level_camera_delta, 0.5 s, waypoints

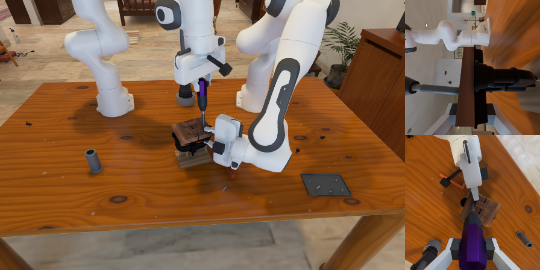R 4 355 695, 7 99 -8, -65 -1 -76, 32. L 24 537 661, -88 0 47, 0 100 0, 34. Camera 669, 1 63 78, 100 -1 0

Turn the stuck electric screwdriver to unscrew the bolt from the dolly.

R497502499503456500469 L501501499500500500466
